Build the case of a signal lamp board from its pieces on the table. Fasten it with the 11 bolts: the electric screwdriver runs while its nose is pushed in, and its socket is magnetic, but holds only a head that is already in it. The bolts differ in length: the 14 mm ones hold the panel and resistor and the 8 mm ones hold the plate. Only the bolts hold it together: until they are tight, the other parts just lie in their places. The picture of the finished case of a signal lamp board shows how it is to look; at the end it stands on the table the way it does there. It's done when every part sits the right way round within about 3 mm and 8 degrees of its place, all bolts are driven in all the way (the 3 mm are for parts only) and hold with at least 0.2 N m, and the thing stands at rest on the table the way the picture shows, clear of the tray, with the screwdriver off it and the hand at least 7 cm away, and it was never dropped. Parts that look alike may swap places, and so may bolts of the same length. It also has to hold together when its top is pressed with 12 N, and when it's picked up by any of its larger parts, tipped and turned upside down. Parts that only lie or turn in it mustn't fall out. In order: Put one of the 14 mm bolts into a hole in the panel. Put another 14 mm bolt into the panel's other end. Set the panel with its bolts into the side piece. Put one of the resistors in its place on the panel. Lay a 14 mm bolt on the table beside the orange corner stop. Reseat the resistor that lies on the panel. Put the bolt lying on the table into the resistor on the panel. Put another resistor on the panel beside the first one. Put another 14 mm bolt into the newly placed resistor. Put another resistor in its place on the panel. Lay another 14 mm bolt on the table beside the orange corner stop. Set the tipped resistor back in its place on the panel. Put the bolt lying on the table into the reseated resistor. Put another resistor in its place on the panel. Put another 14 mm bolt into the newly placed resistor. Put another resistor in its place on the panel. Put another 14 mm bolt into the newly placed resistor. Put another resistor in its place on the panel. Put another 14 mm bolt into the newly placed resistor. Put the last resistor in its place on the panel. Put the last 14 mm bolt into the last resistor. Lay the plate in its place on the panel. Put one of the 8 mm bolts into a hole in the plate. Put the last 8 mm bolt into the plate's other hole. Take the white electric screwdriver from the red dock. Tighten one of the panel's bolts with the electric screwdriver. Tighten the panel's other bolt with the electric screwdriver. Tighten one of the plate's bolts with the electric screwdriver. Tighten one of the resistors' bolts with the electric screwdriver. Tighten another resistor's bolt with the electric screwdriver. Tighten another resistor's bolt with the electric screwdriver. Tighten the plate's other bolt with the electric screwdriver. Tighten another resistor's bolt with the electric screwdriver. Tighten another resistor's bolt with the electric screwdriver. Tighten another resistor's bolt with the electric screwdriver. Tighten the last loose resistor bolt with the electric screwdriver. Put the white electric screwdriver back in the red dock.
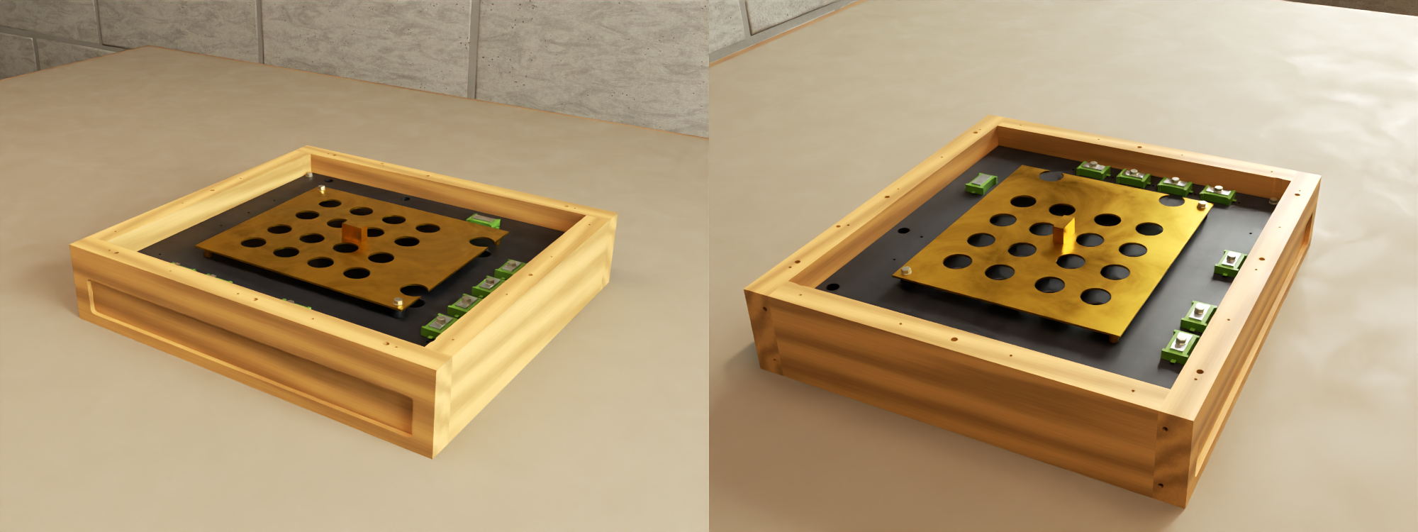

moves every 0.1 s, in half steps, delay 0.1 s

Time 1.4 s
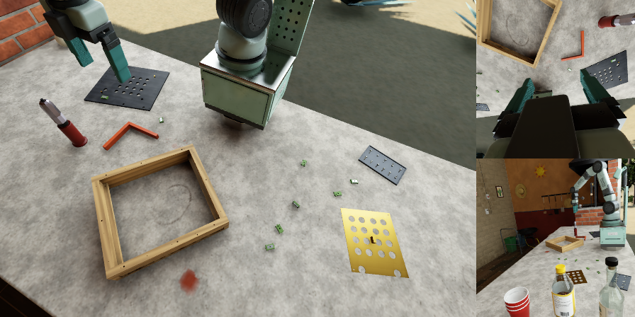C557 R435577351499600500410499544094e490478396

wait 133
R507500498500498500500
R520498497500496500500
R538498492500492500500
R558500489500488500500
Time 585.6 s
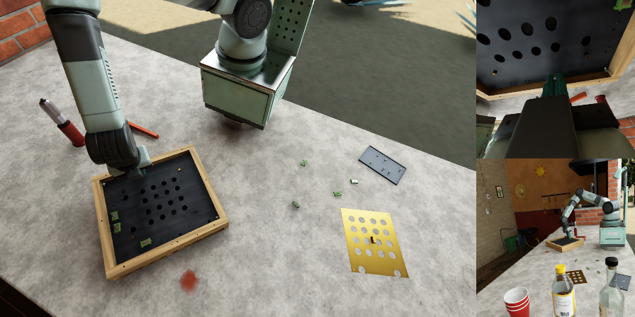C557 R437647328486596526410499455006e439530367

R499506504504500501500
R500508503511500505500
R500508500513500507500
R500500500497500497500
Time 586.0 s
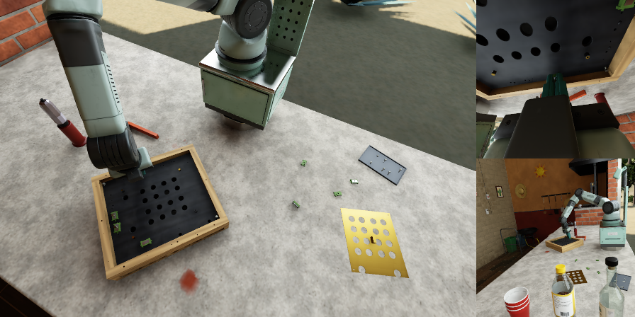C557 R436647328484594531411499455006e440531365

hold
R499500501496500499500
hold
R500500500
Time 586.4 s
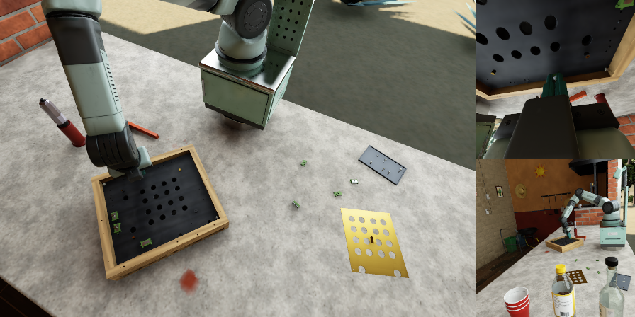C557 R436647328485595528410500455006e439531366

hold
hold
hold
R500498500
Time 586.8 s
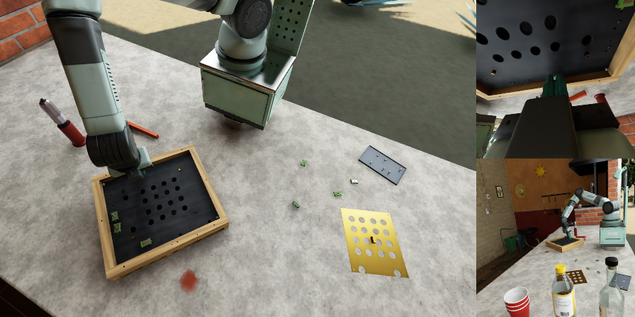C557 R436647328485595528410499456006e439530366

R500494500
R500490500
R501488499499500499500
R504484499
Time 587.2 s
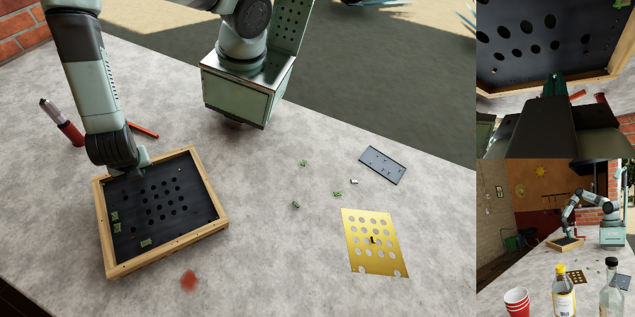C557 R436645328485595528410499455006e440530366

R504482499497500497500
R503488497
R501494499499500499500
hold
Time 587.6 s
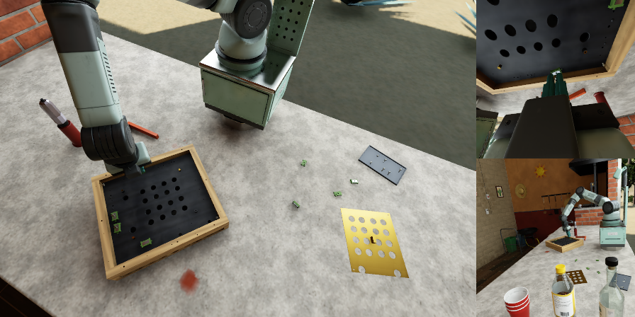C557 R437642328487595527411500455006e440527368

hold
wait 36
R500498500
R499490501
R499480504496500499500
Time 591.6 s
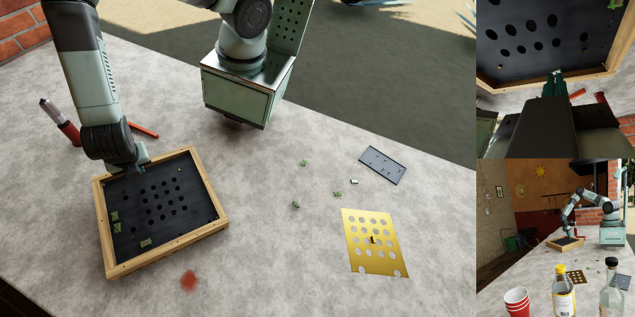C557 R437642328487596527411500455006e440527368

R499478521483500486500
R501484540468498472500e457476614
R499492552457498464500
R504502557450498463500
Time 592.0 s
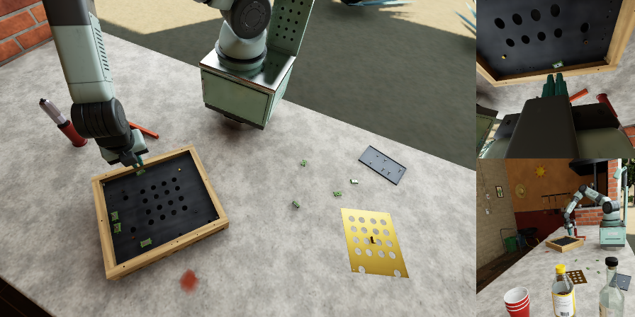C557 R437638333496599514411503455006e436522381

R507510556446498467500
R507518556443498470500
R508530558443500473500
R511540552444500477500
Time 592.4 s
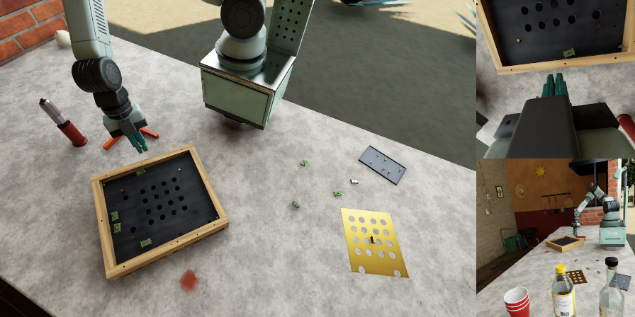C557 R438640345521594475413507451006e426529420

R509552542452500484500e514660667
R508560530466502489500
R505552518480502495500
R502534507493500499500
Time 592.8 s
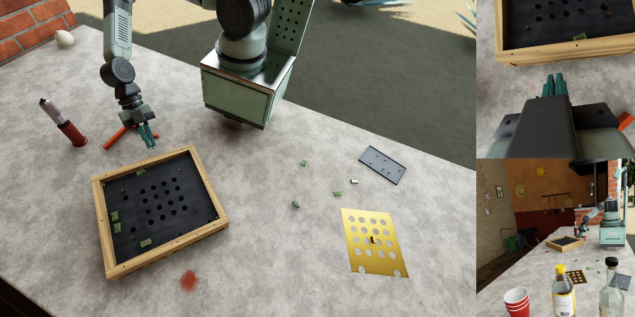C557 R440651355533577444414500450006e428561454

R500522503
R499512501
hold
hold
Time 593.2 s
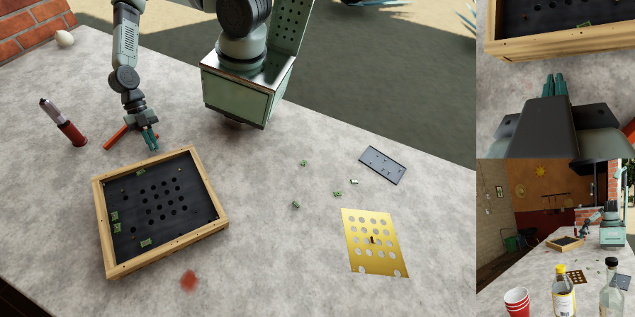C557 R440656356533575442413499450006e429567457

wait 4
R500502500
R500506500
R500508500
R501506499
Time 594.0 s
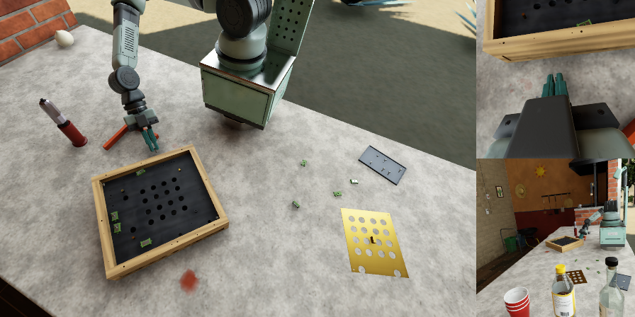C557 R440657356533575442414499450006e429568456

R501506499
hold
R501504501
R500504500
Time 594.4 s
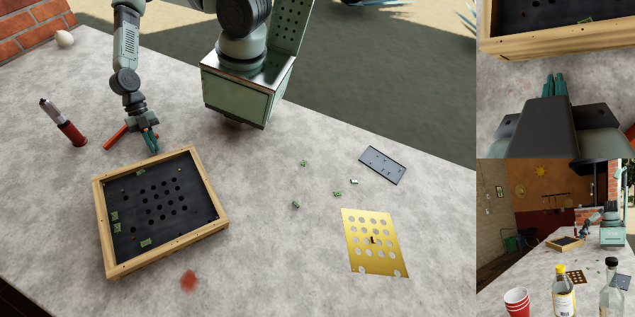C557 R440658355533575442414499450006e429568456

R500504500
R500504500
R500506500
hold
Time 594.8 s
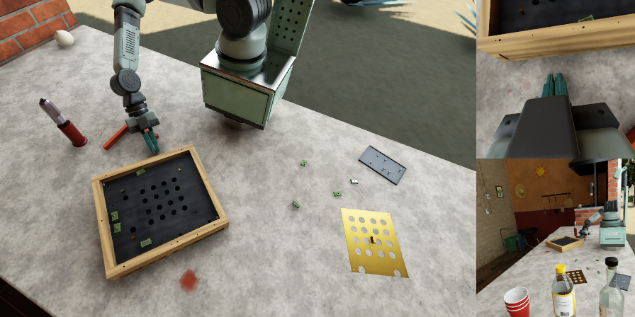C557 R440659355533575442414499450006e429569456

R500500500
hold
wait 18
R500500500500500500514
R500500500500500500505
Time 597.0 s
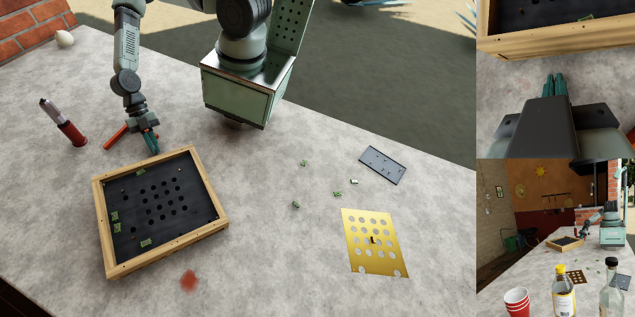C557 R440659355533575442414499450006e429569456

hold
hold
hold
hold
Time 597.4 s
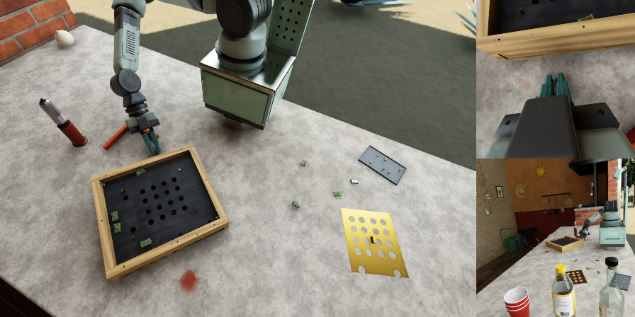C557 R440659355533575442414499450011e429569456

hold
R499490501
R499480501
R500470500509506506500
R500468497520512511500
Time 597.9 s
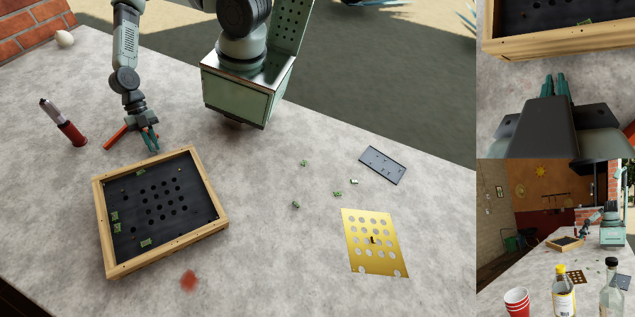C557 R440656356532575442413499451011e429567456

R500478497523514511500
R500492497520512508500
R500498497513508507500
R500500500507504504500
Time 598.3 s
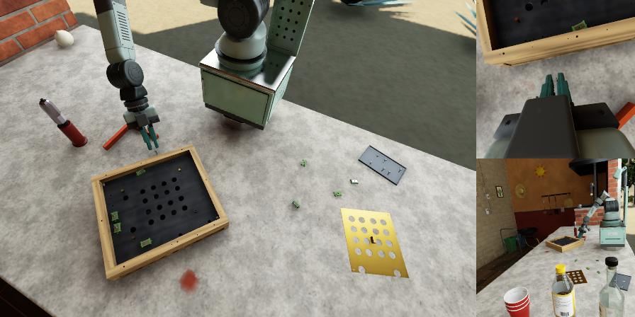C557 R440652355521585452409499459011e425542437

hold
hold
hold
hold
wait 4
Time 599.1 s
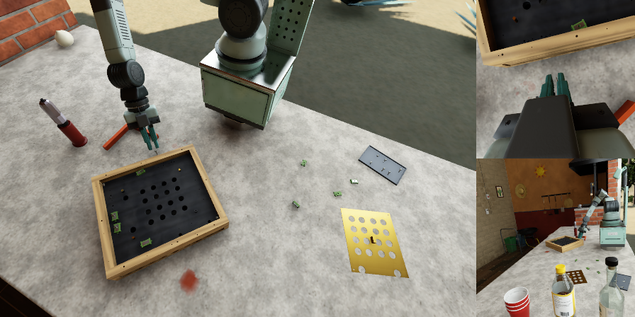C557 R440652355520586454409499460011e425537431

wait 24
R500504500494498497500
R500508500489494495500
R500508500486494492500
R500506500483492492500
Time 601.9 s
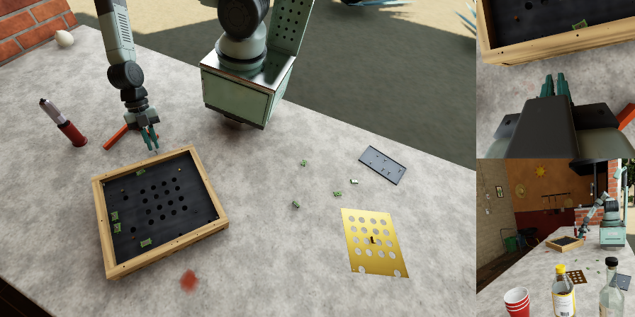C557 R440653355524583450410500457011e425543438

R501506499483492492500
R500506500483492492500
R500506500484492490500
R500506500483492489500
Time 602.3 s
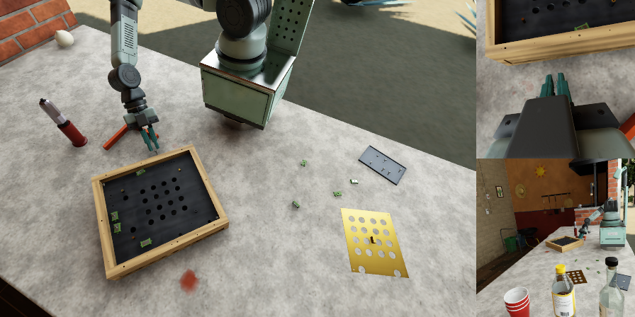C557 R440655355532575442412499452011e428563455

R500506500483494492500
R500506500484494493500
R501506501487494493500
R500504500491496494500
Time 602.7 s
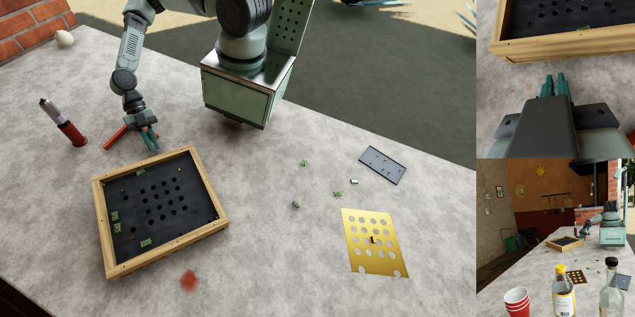C557 R440656355540565435415499447011e434579463

R500504500
R500506500499498499500
R500506500
R500504500
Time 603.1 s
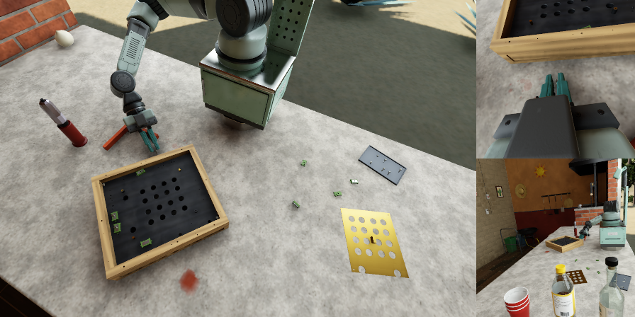C557 R440657355542562434416499446011e436585464

R500504500
R500506500
R500506500
R500504500
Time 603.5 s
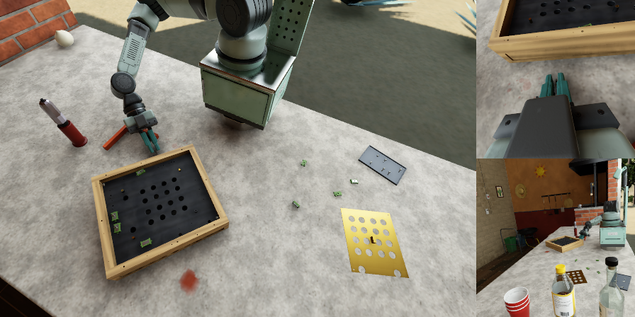C557 R440658355542562434416499446011e436586464

R500504500
R500504500
R500500500
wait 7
R500500500499500499489
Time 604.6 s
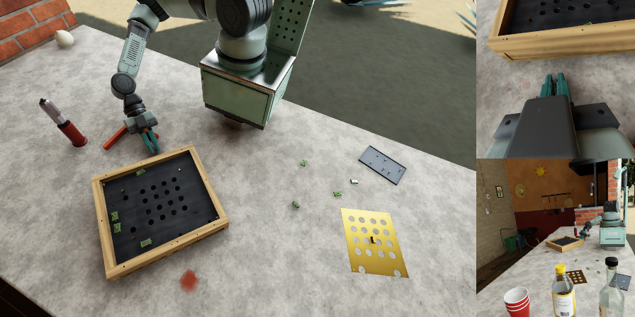C557 R440659355542562434416499446011e436586464

hold
hold
hold
hold
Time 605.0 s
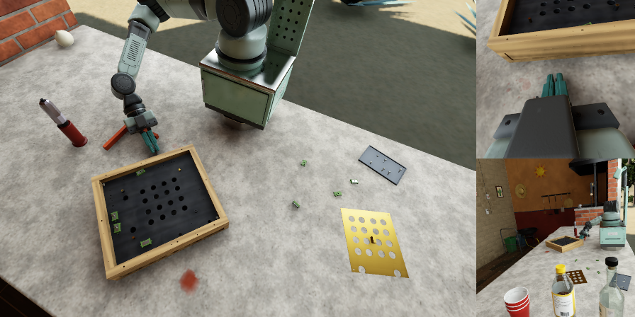C557 R440659355543562434416499446006e436587464

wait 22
R500496500
R500484500
R500468500501500501500
R497452497504500501500
R497438489513500504500
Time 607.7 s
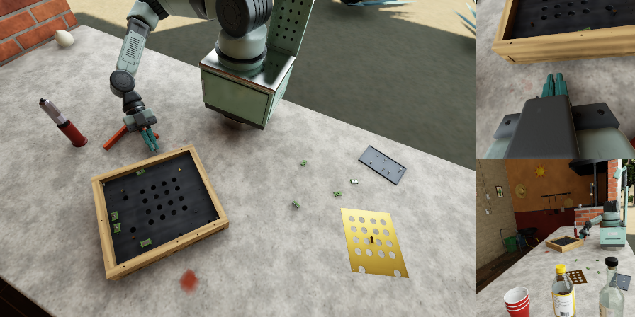C557 R440655355542562434416499446006e436583464

R494432475526500508500
R492434465538500512500
R492450456547500518500e459338364
R492468451550500523500
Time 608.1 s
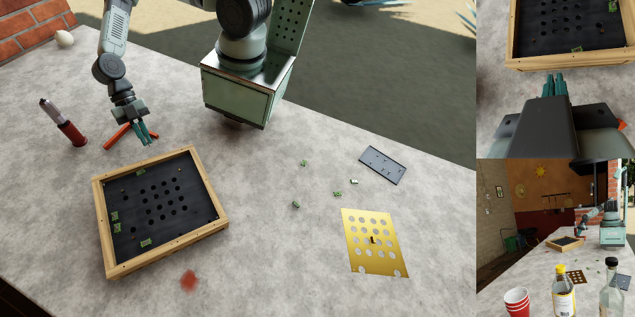C557 R439641350538576447416504446006e427557452

R491480446550502526500
R492488445550504529500
R496500446547506532500
R496510446544506535500e544454328
